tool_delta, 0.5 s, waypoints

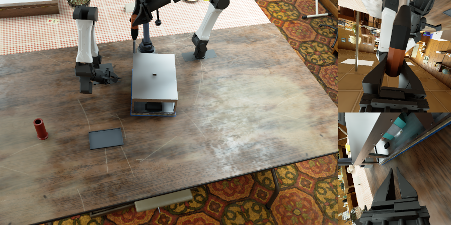R -136 1242 1189, 62 64 45, -7 61 -79, 11. L -77 997 1329, -87 34 -37, 39 0 -92, 34. Camera 2071, 7 78 63, 100 -9 0

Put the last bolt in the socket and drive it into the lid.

R500500500500500500500 L504500502500500500489
